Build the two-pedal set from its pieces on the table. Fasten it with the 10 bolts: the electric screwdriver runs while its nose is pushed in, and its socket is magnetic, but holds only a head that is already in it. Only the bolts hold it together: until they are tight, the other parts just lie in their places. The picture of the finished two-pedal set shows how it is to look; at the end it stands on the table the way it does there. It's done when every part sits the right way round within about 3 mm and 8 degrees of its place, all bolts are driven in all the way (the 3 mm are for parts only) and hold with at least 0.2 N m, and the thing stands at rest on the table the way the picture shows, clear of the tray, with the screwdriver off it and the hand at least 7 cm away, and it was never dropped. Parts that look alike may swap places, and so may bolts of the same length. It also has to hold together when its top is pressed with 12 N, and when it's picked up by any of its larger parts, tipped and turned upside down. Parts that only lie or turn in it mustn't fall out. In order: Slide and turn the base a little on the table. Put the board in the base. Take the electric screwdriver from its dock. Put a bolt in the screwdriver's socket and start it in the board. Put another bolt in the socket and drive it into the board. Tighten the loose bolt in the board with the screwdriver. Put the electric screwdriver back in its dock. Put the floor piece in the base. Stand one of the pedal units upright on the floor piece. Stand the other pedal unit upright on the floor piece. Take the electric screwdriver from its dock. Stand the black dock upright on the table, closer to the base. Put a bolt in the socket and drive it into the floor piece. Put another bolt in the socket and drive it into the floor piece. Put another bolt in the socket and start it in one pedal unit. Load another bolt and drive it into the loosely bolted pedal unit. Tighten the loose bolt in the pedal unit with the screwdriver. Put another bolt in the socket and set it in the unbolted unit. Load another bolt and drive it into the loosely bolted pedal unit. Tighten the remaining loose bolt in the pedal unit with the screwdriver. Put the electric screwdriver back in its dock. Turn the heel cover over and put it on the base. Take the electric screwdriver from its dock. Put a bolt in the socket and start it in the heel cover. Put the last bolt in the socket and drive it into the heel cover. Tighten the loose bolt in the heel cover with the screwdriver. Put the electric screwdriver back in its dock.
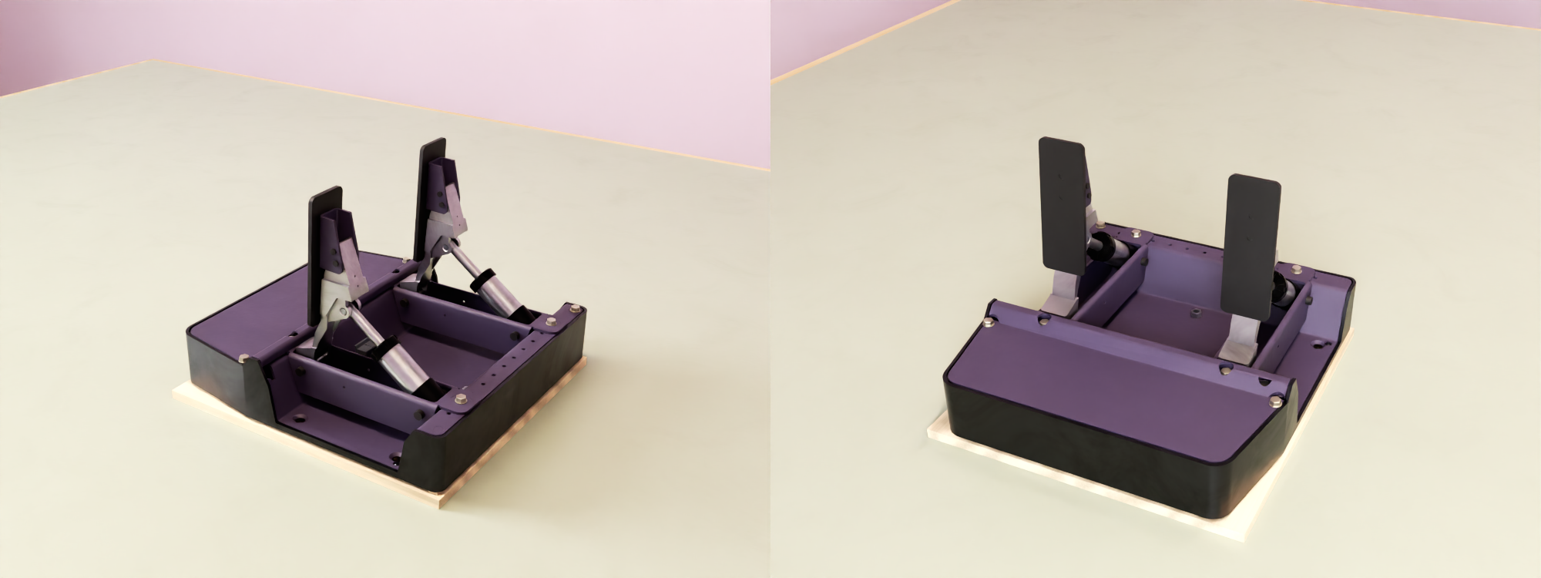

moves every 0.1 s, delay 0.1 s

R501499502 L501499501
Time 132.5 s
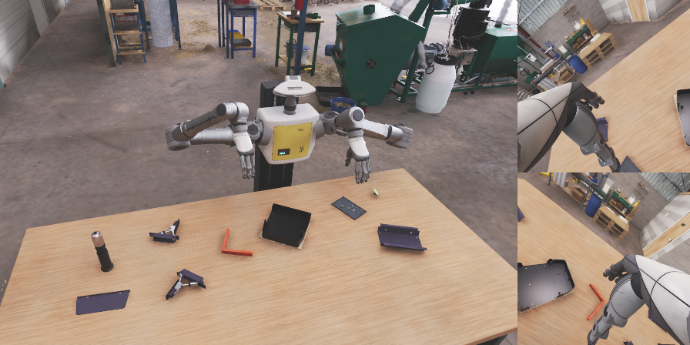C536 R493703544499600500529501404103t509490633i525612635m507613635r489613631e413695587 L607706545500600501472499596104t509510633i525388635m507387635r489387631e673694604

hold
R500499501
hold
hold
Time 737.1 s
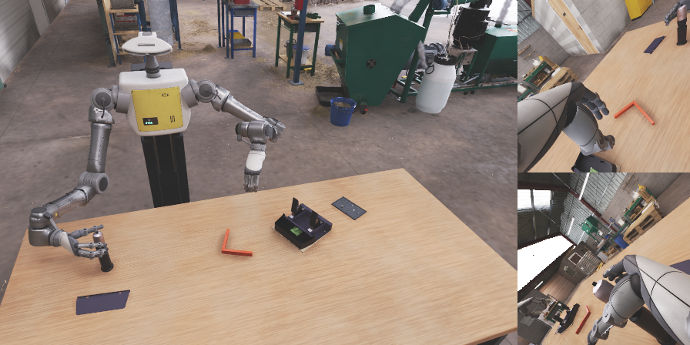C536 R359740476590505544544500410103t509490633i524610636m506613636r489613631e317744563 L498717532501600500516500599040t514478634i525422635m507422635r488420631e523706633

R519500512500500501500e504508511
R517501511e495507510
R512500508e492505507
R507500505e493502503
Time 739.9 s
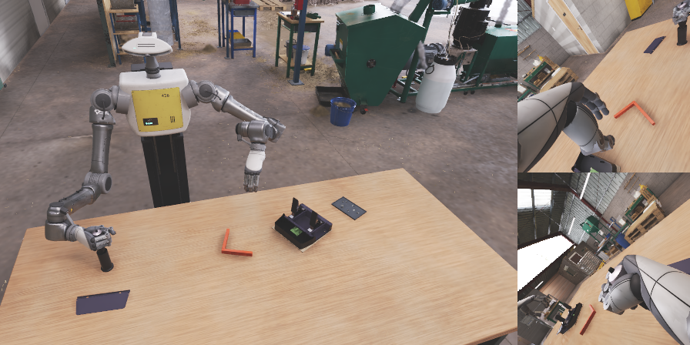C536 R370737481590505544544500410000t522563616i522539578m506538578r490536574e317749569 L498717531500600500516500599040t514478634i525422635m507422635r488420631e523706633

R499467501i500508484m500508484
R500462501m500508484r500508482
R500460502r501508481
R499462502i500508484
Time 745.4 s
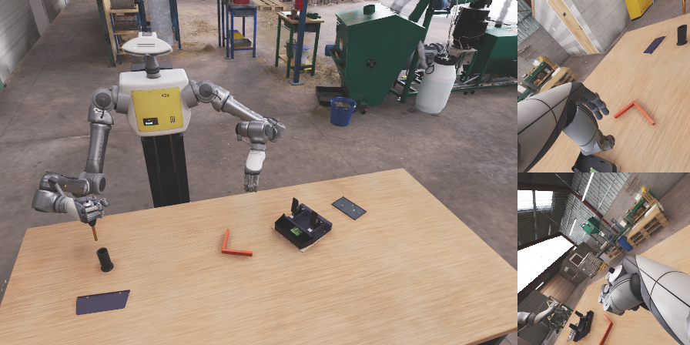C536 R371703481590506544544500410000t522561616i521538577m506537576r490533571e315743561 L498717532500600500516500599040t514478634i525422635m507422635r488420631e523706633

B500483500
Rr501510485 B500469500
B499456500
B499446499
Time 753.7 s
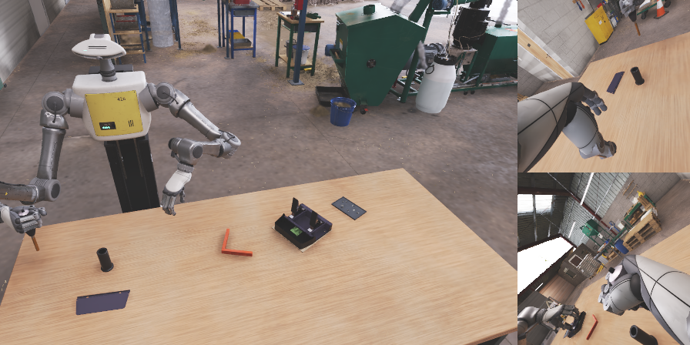C536 R324703468590506543543500410000t522561616i521538577m506537576r490533571e268743547 L418725502500600499552501585063t512488634i525409635m507409635r488409632e465711597

L451512477499516500500
L450511477499517501500
L450511477499517501500
L451512477499517500500e467502463
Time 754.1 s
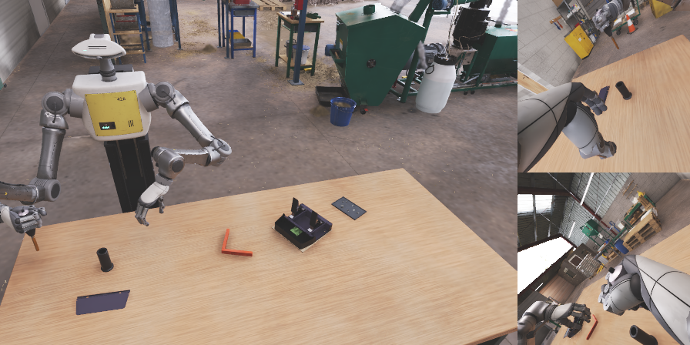C536 R324703468590506543543500410000t522561616i521538577m506537576r490533571e268743547 L397731493500600499571501570063t512489634i525409635m507409635r488409632e454712582

L452513477499516500500
L452514477499516500500
L452514477500517500500
L452512477500517500500
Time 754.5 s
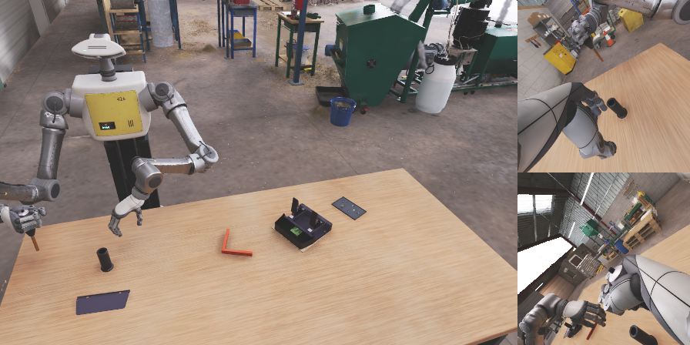C536 R323703468590506543543500410000t522561616i521538577m506537576r490533571e268743548 L378737484500600499585500553063t512489634i525409635m507409635r488409632e443712572

L455512478499515500500
L459513480499514500500
L468516484499511500500
Ri501509484 L478518489499508500500
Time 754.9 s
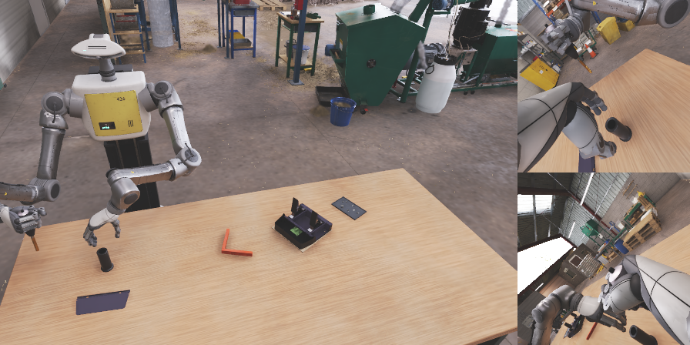C536 R323703468590506543543500410000t522561616i521538577m506537576r490533571e268743548 L359743476500600500594500533063t512489634i525409635m507409635r488409632e427708559

L489517495
L497513499499501501500
L501507502
L501502502
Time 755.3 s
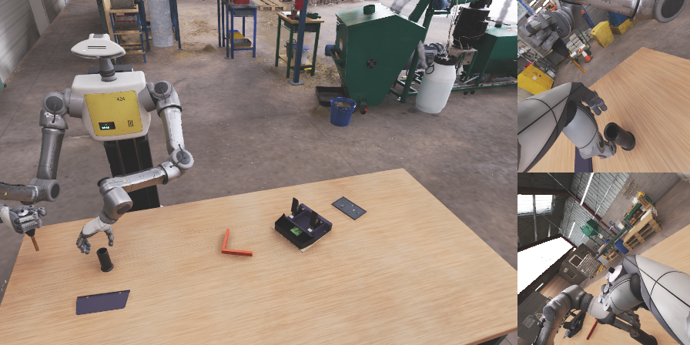C536 R323703468590506543543500410000t522561616i521538577m506537576r490533571e268743548 L355749473500600500596500528063t512489634i525409635m507409635r488409632e419708556

hold
hold
hold
Ri500509485
hold
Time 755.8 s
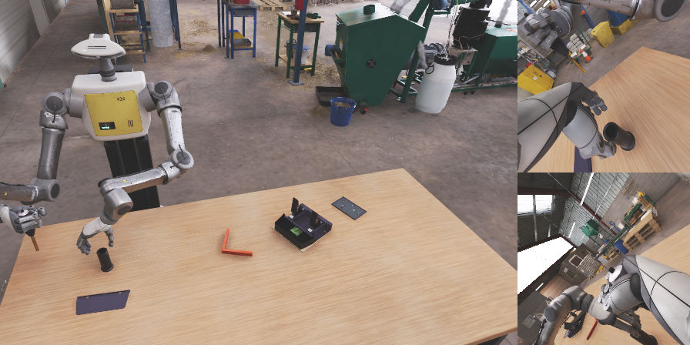C536 R323703468590506543543500410000t522561616i521538577m506537576r490533571e268743548 L355750473500600499596501528063t512489634i525409635m507409635r488409632e419708556

hold
Rr501510485
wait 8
Rr500510485
hold
hold
hold
hold
hold
hold
hold
Ri499509485
hold
L501499502
L501500502
L500502502
L500506502
Ri500509485 L501509503500501499500
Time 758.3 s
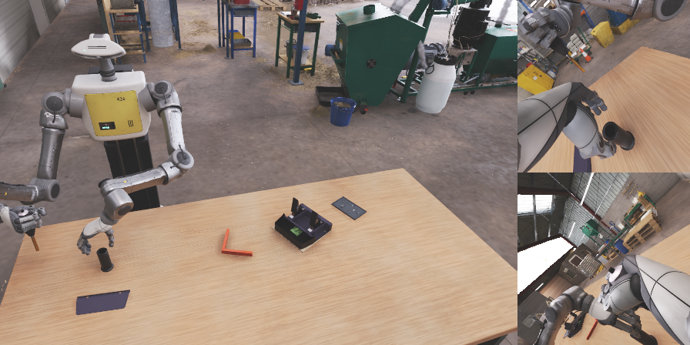C536 R323703468590506543543500410000t522561616i521538577m506537576r490533571e268743548 L355751473500600499596501528063t512489634i525409635m507409635r488409632e419709556

L501512503
L501513503
L501513503
L502509502
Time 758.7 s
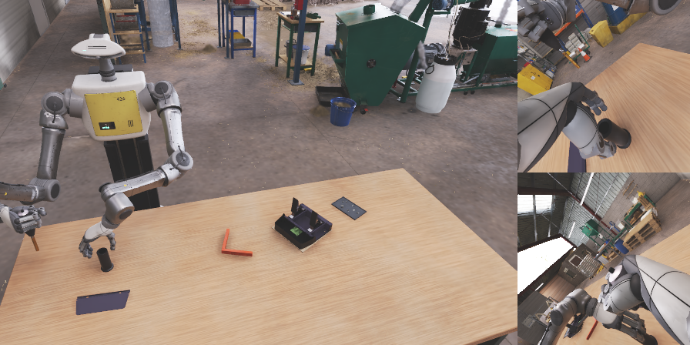C536 R323703468590506543543500410000t522561616i521538577m506537576r490533571e268743548 L355756474500600499596500527063t512489634i525409635m507409635r488409632e418711557

L501506502
hold
L500501502
hold
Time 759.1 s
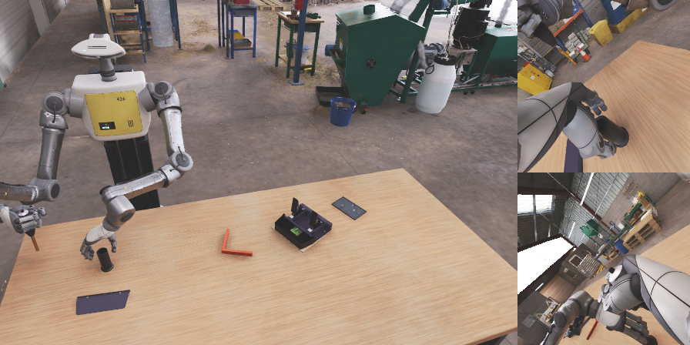C536 R323703468590506543543500410000t522561616i521538577m506537576r490533571e268743548 L355759474501600499596500527063t512489634i525409635m507409635r488409632e417712558

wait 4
Lt500497500i500502500m500501500r500501500
Ri501509485 Lt501494500i500505500m500505500r500505500
Li500505500
Lt501495500i500505500m500505500r500505500
